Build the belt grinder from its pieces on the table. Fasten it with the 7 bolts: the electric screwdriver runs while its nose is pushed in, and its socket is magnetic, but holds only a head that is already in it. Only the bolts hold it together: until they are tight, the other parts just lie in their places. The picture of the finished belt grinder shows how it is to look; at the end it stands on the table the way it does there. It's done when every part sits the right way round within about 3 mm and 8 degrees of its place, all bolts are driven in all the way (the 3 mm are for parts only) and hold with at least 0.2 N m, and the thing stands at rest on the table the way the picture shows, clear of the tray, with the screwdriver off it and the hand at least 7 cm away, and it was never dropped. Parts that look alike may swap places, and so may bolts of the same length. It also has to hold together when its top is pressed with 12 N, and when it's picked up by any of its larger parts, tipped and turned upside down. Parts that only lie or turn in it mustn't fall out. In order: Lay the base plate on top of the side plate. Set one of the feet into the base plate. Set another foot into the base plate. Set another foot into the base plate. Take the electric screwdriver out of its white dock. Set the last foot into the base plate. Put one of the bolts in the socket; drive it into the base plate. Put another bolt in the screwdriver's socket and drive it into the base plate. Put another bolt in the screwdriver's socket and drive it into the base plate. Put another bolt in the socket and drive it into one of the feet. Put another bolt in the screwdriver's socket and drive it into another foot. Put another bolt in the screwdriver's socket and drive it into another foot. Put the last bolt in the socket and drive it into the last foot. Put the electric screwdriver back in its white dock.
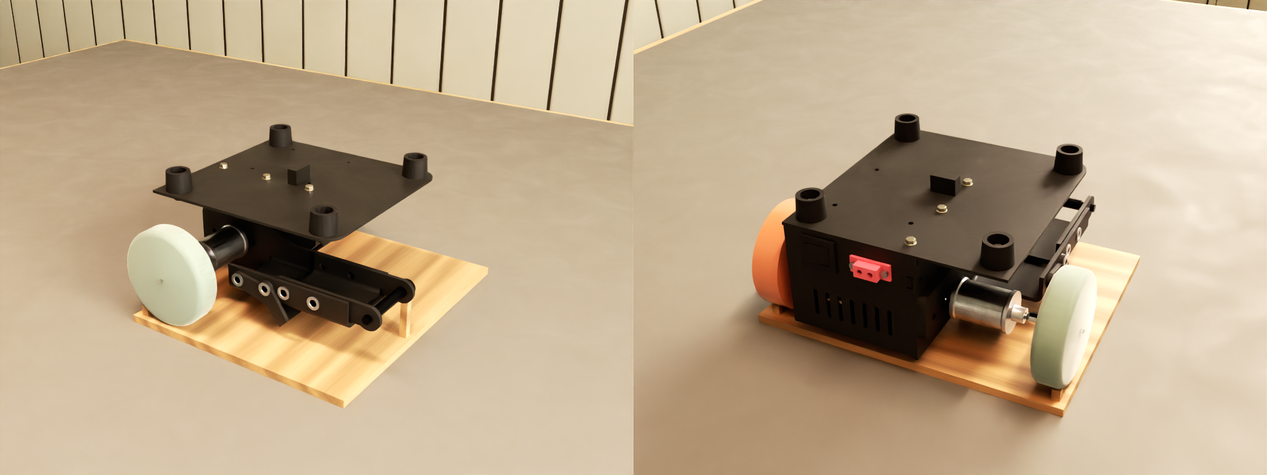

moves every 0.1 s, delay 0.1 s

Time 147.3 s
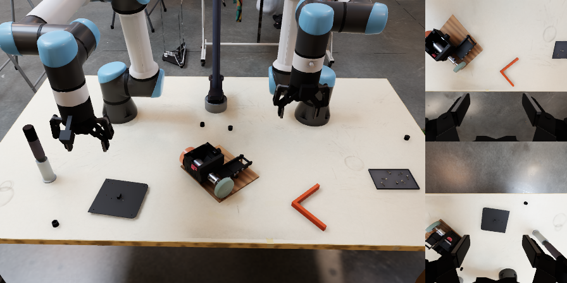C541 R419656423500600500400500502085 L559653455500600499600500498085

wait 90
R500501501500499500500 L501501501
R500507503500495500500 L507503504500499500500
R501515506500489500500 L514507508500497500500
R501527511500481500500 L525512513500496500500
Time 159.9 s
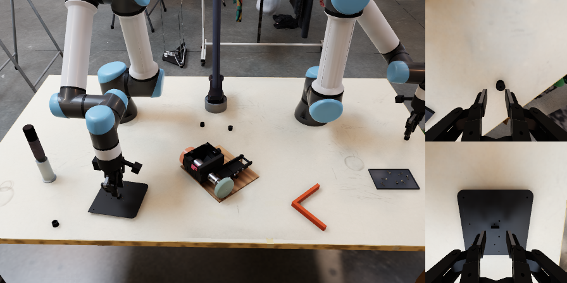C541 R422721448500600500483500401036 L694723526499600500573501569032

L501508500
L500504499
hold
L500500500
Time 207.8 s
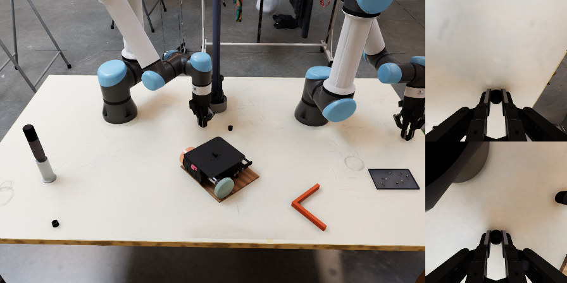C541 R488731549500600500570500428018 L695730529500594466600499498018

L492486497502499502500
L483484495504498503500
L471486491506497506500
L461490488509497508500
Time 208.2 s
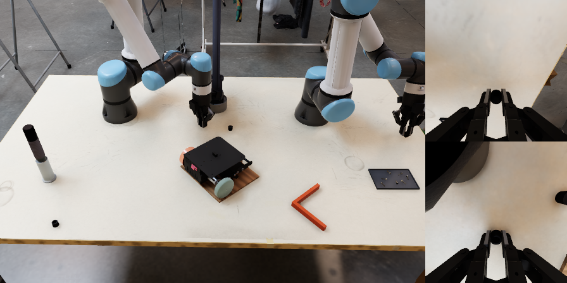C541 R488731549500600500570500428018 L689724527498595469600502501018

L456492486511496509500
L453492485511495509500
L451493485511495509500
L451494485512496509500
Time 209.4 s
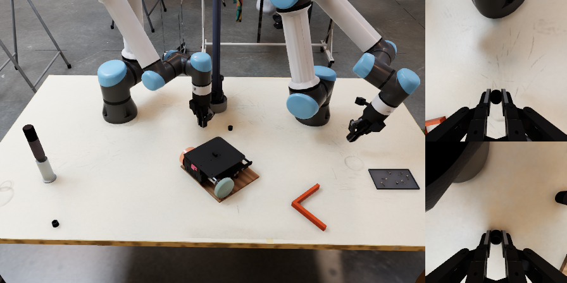C541 R488731549500600500570500428018 L627715507466593516591528531018

L451492485512495507500
L451492484512495507500
L452492485513495507500
L451492485513495507500
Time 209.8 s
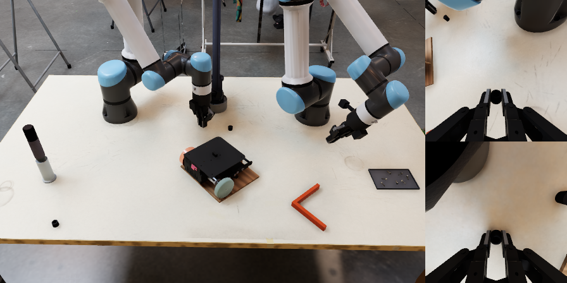C541 R488731549500600500570500428018 L606712500457585530586528543018

L451492484513495507500
L451493484514496507500
L452493484514496507500
L451492484514496506500
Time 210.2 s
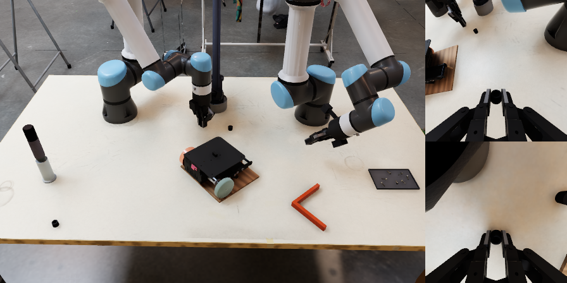C541 R488731549500600500570500428018 L584708494449574544581525553018

L451492484514496506500
L451493484514496506500
L452493484514496506500
L451492484514496505500
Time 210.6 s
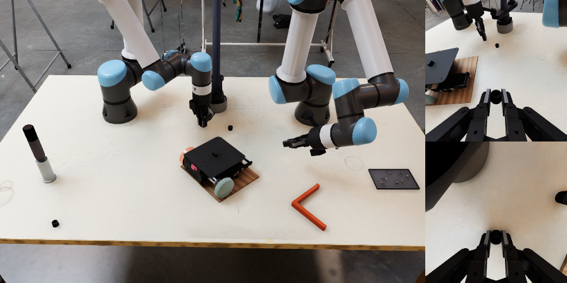C541 R488731549500600500570500428018 L563705487442560555577518561018

L452492483515496505500
L452493483515497505500
L451493483515497505500
L453494484514497505500
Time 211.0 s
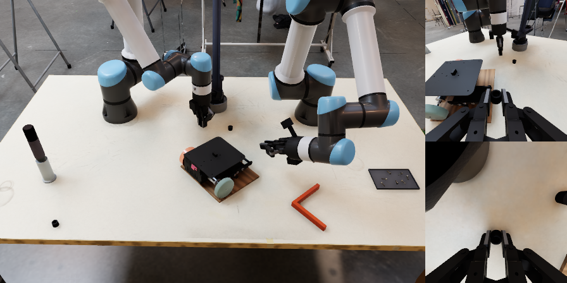C541 R488731549500600500570500428018 L542701480437543564574509567018

L461497486512498504500
L470501489510498503500
L482505494506499503500
L492509497503499502500
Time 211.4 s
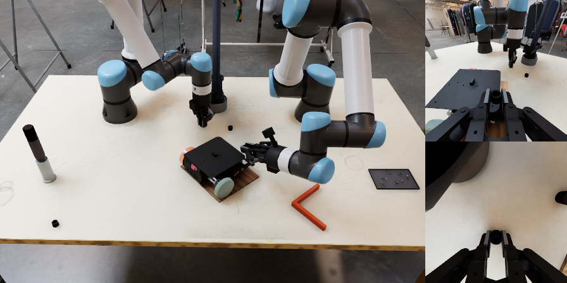C541 R488731549500600500570500428018 L527700475434530569572501569018

L497508498
L499506499
hold
hold
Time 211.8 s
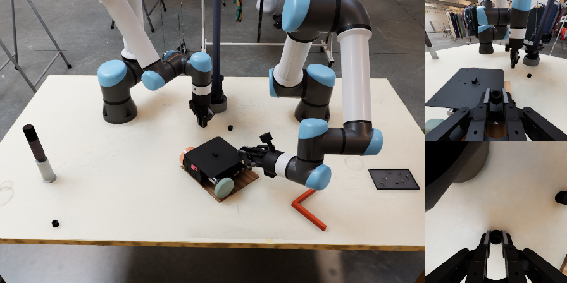C541 R488731549500600500570500428018 L525703474433528569572501570018

hold
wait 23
L500503501
L500506501
L500508500
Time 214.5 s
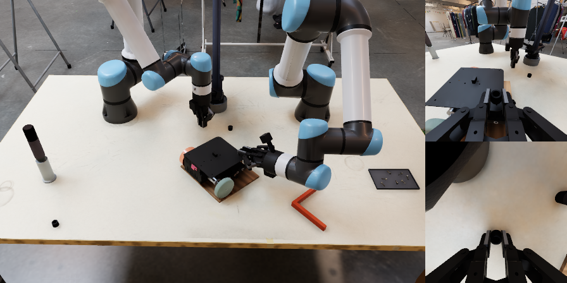C541 R488731549500600500570500428018 L525703474433528569572501570018

L500508500
L500507500
L500505500
L500503500
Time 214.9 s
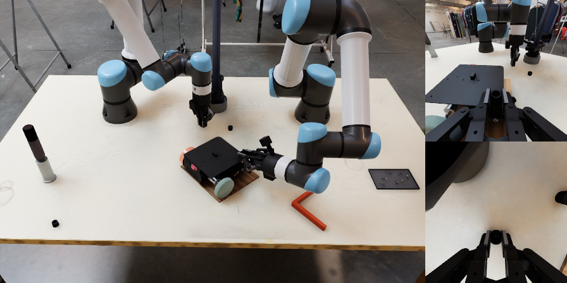C541 R488731549500600500570500428018 L525707474433528569572501570018

hold
hold
L500500500500500500515
L500500500500500500509
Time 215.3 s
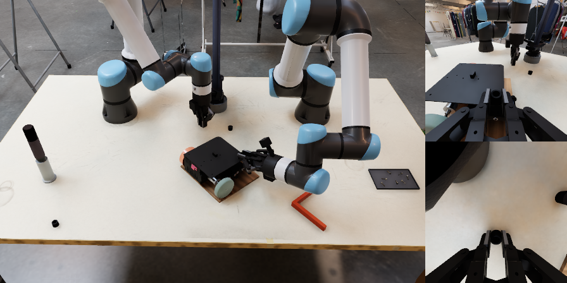C541 R488731549500600500570500428018 L525708474433528569572501570018

hold
hold
hold
hold
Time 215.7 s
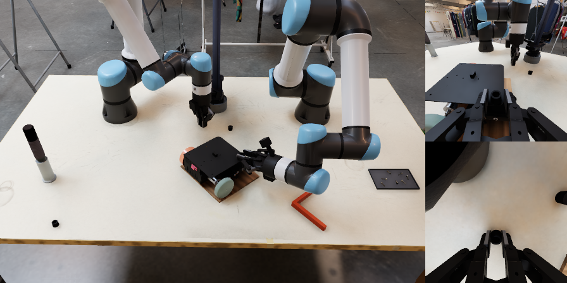C541 R488731549500600500570500428018 L525708474433528569572501570028

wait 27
R500498500
R500493500
R500484497
R499474493
R498465488501499500500
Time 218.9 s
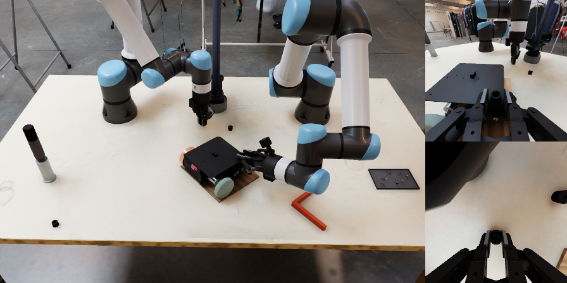C541 R488728549500600499570500428018 L525708474433528569572501570028

R497459482500498501500
R497456478500497501500
R497455475500497501500
R497457472500497501500
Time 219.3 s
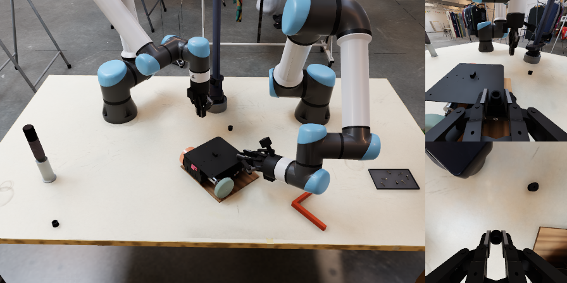C541 R487711542501600500572499430018 L525708474433528569572501570028

R496462470500497501500
R495472465500496501500
R494483458500496501500
R493492452500495501500
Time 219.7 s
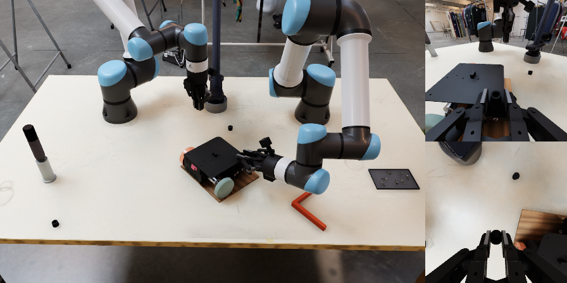C541 R485695529501600500575499434018 L525708474433528569572501570028

R493498450500495501500
R493501449499495500500
R494503450499494500500
R494506450499494500500
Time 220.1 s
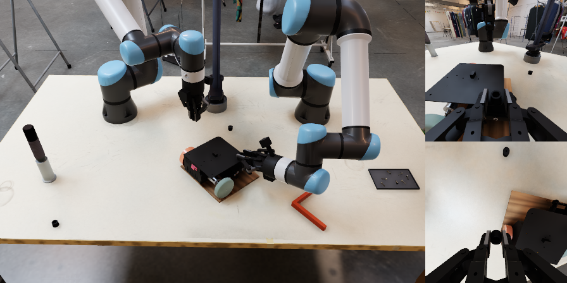C541 R482693507500600501580500440018 L525708474433528569572501570028

R494510451499495500500
R494513456499496500500
R495514464499496500500
R496514477
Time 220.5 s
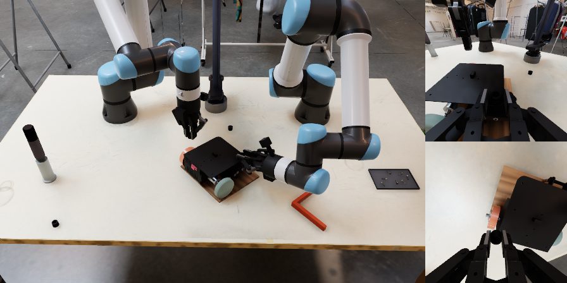C541 R480697486500600501584501446018 L525708474433528569572501570028

R498513489499499500500
R500510496
R500507499
R500504500
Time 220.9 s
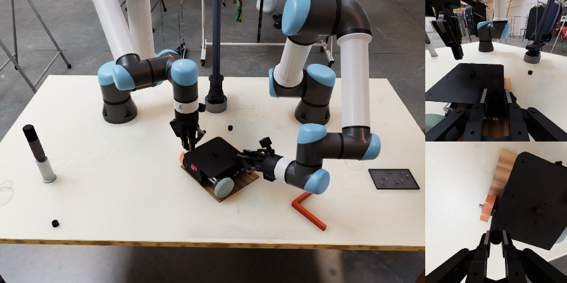C541 R479702480500600500586500448018 L525708474433528569572501570028

hold
hold
hold
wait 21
R500502500 L501497499
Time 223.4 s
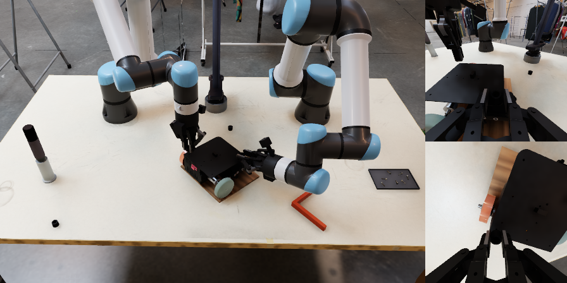C541 R479703480500600500586500448018 L525708474433528569572501570028

R500505500 L502493499500500500505
R500507500 L503488501498501500500
R500509500 L502485505494501499500
R500508501 L500486514488503498500
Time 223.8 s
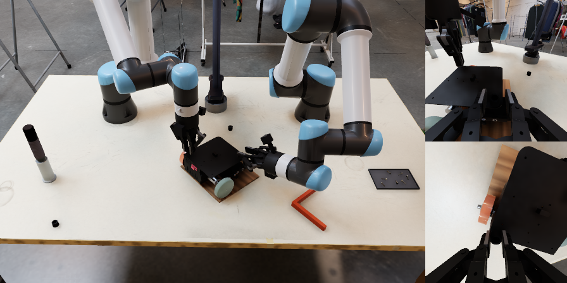C541 R479705480500600500586500448018 L526704475433530568572502569033

R500506500 L498489526482505498500
R500503500 L496492534478506497500
R500502500 L495494536476507496500
L495497538475509495500
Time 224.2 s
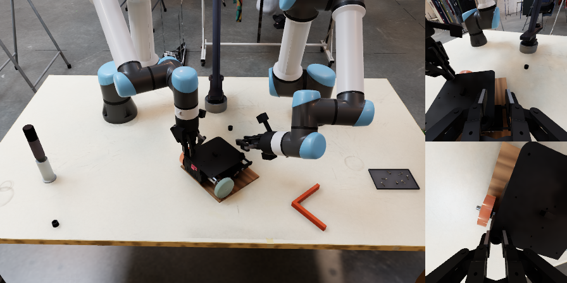C541 R479708480500600500586500448018 L525699486440550562578518561033

R500500500500500500514 L495499537476510495500
R500500500500500500509 L494499538476511495500
L495500538477512494500
L495501537478512493500
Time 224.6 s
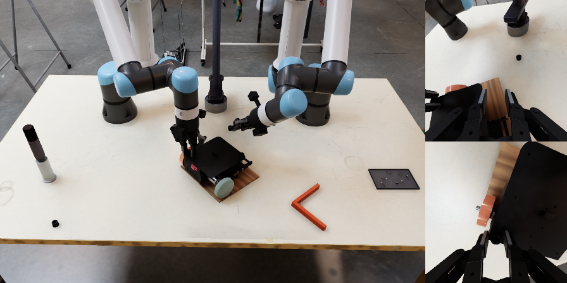C541 R479708480500600500586500448027 L522699503453574548587530538033

L495501537478513492500
L495502537479514492500
L496505536481514491500
L496513534483514491500
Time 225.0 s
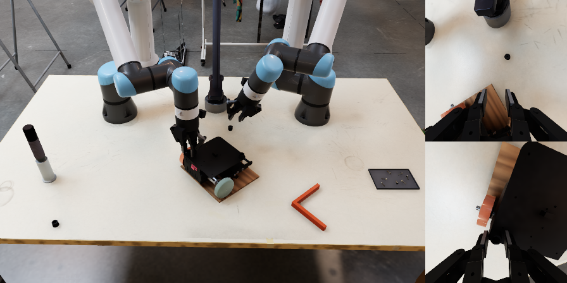C541 R479708480500600500586500448027 L520700519471591529596527510033

L496521532484514491500
L496529531485514490500
L496533530486513490500
L497533527489511492500
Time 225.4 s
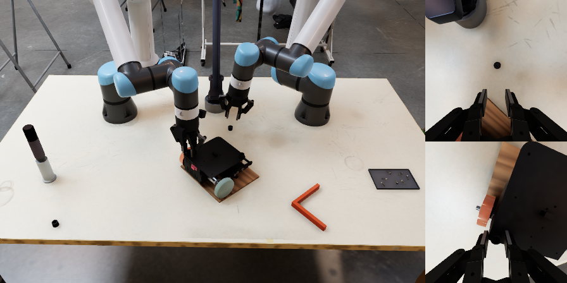C541 R479708480500600500586500448027 L518710533490599511598512484033

L498530521491509494500
L499525513495506496500
L499519506498503498500
L500513502
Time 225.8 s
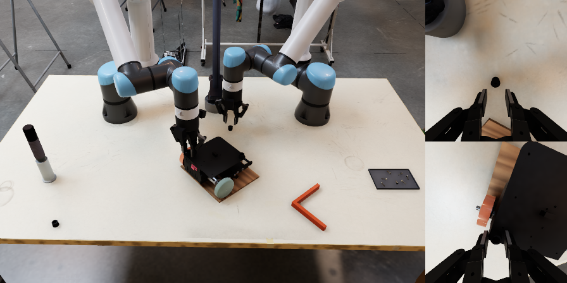C541 R479708480500600500586500448027 L517723541499600500596501472033

L500509501
hold
L500502500
hold
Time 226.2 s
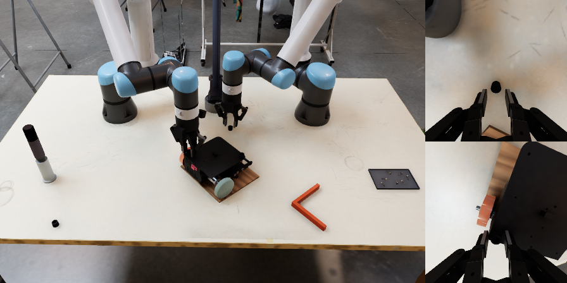C541 R479708480500600500586500448027 L517726542499600500596501472033

hold
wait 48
R500497500 L500498500
R500493500 L500496500501502500500
R498488499500501500500 L500495500502508502500
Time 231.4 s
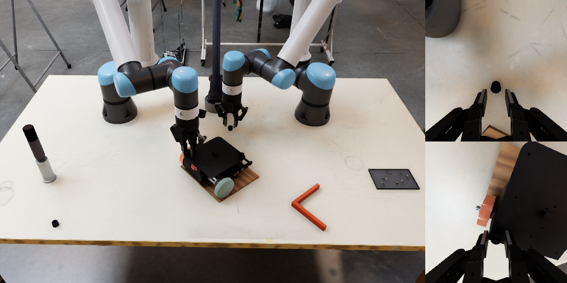C541 R479708480500600500586500448027 L517726542499600500596501472033

R494485497500502501505 L500496500503514504500
R485487492501506502500 L500498500505520506500
R475494486501511502500 L501500500505524508500
R465502480502516503500 L501502500505526509500
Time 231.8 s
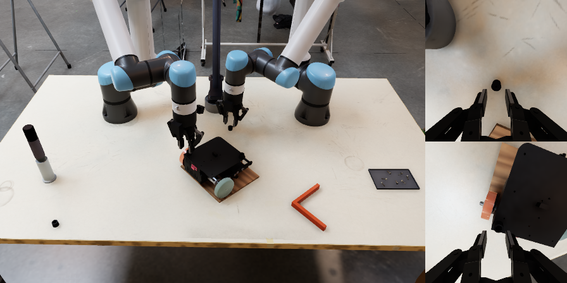C541 R475702478499600500583501444032 L517724542494600505588508454033

R459506477502518504500 L501502500505527510500
R457508475501519505500 L501502500504527511500
R456508474501519505500 L500502500503527512500
R456508474501519505500 L500502500502526512500
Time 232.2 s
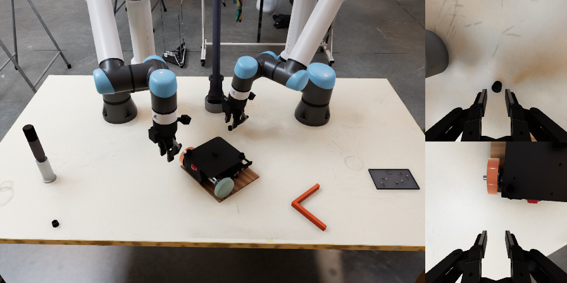C541 R459704468494600504566507425032 L518725541483597516561523424033

R456509475500519505500 L501502500502526513500
R457509476500519506500 L501502499501525514500
R457509475500519506500 L501502499500525515500
R457508475499519506500 L501502500499525515500
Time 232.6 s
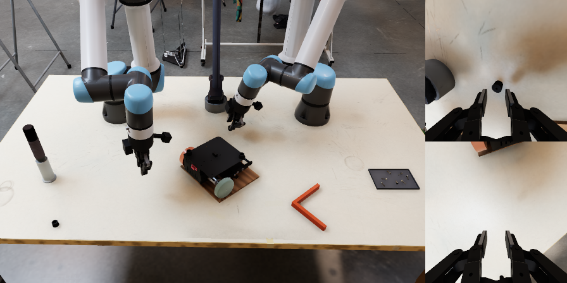C541 R440708457489599507541511409032 L518726541473593527521533408033

R457508475499519506500 L501501500499524516500
R457508475499519506500 L501501500498523516500
R457508475498518506500 L501502500497523517500
R456508474498518507500 L501502500497523518500
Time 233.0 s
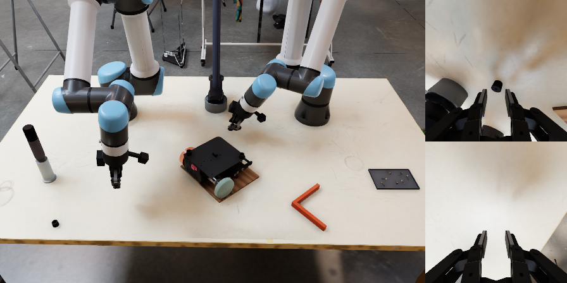C541 R421711446484598511512513402032 L519726541463586537479531407033

R457507475498518507500 L501502499497522518500
R456508475498518507500 L501502499496521518500
R457508475497518507500 L501501500495519518500
R457509475497519507500 L501501500496515515500
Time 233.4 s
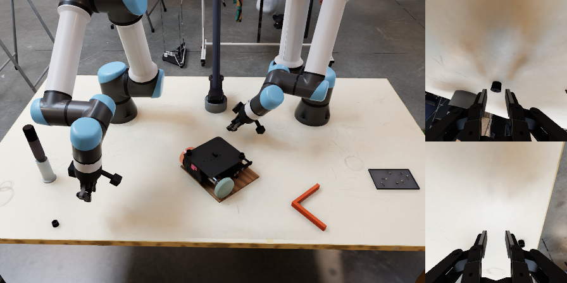C541 R401714435478597514483510402032 L519727541455577546443515419033

R458508475497518507500 L500500500497511511500
R463509478497516506500 L500500500498506506500
R469510482498513506500
R479513488498508504500
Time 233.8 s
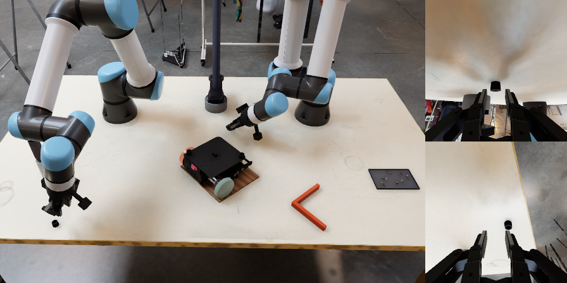C541 R383718425473595517456504410032 L519727541451571550428499430033

R489515494499504502500
R497512497499501501500
R500509500
R501504500
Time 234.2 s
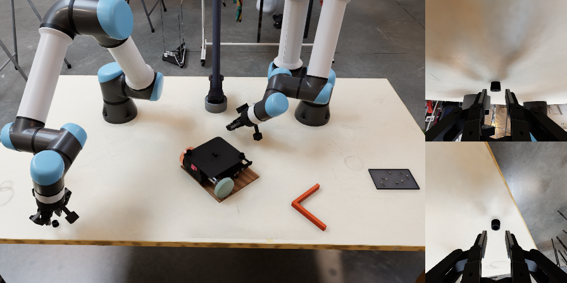C541 R377724421471594518449501414032 L519727541451571550428499430033

R500502500
hold
hold
hold
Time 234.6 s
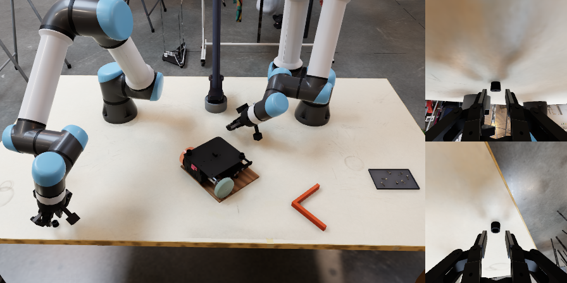C541 R377725421471594518449500414032 L519727541451571550428499430033

R501500500
hold
R500500500
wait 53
L500502501
L500503501
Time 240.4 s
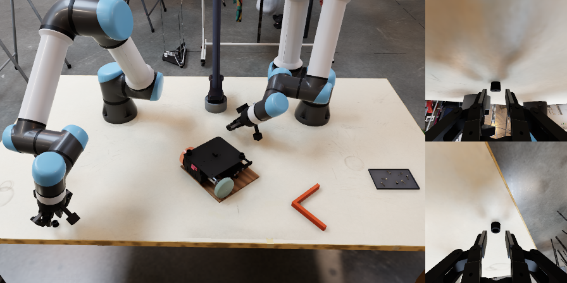C541 R377725421471594518449500414032 L519727541451571550428499430033

L499504501
L499505501
L500504501
L500503501
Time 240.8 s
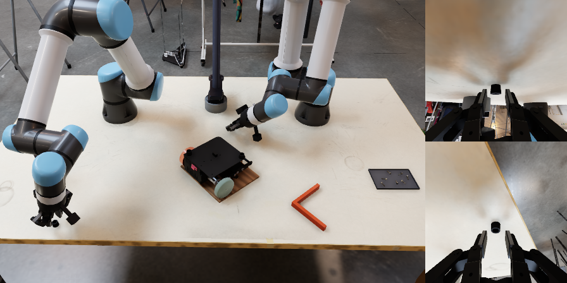C541 R377725421471594518449500414032 L519729541451571550428499431033

L500503500
L500503500
L500503500
L500500500
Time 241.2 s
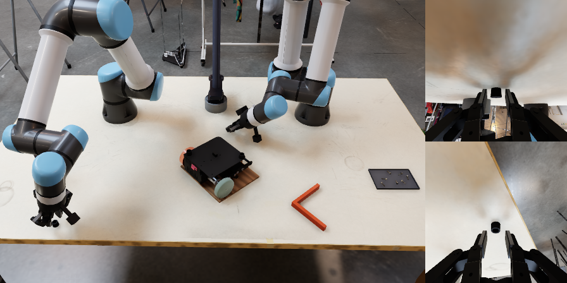C541 R377725421471594518449500414032 L519731541451571550428499430033

hold
hold
hold
hold
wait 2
